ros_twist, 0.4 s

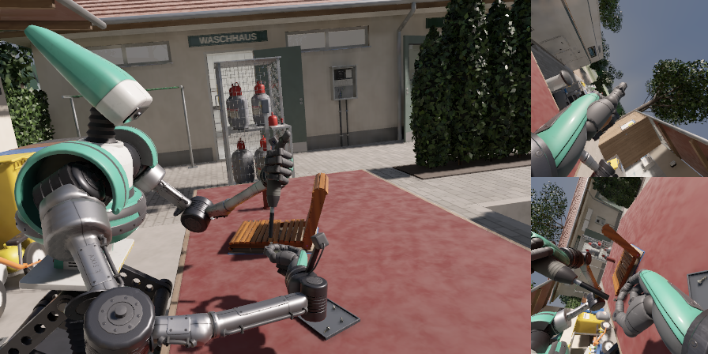R 447 -135 125, -65 74 17, 68 67 -29, 0, tips 18 41 106, 19 53 107, 7 45 63, -10 43 56, -22 42 51. L 447 -130 346, -67 -64 39, -73 67 -14, 0, tips 67 -95 79, 22 -46 79, 5 -43 78, -11 -36 74, -28 -43 75. Base. Camera 361 -936 481, 11 97 -22, 99 -14 -9

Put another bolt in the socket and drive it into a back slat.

right_twist: {linear: {x: -0.002, y: 0.005, z: 0.004}, angular: {x: -0.05, y: -0.07, z: -0.31}}
right_gripper: {position: 0.000}
right_thumb: {thumb_x: 0.000, thumb_y: 0.000, thumb_z: 0.000}
right_index: {index_x: 0.000, index_y: 0.000, index_z: 0.000}
right_middle: {middle_x: 0.000, middle_y: 0.000, middle_z: 0.000}
right_ring: {ring_x: 0.000, ring_y: 0.000, ring_z: 0.000}
right_little: {little_x: 0.000, little_y: 0.000, little_z: 0.000}
left_twist: {linear: {x: 0.000, y: 0.000, z: 0.000}, angular: {x: 0.00, y: 0.00, z: 0.00}}
left_gripper: {position: 0.000}
left_thumb: {thumb_x: 0.000, thumb_y: 0.000, thumb_z: 0.000}
left_index: {index_x: 0.000, index_y: 0.000, index_z: 0.000}
left_middle: {middle_x: 0.000, middle_y: 0.000, middle_z: 0.000}
left_ring: {ring_x: 0.000, ring_y: 0.000, ring_z: 0.000}
left_little: {little_x: 0.000, little_y: 0.000, little_z: 0.000}
cmd_vel: {linear: {x: 0.000, y: 0.000}, angular: {z: 0.000}}
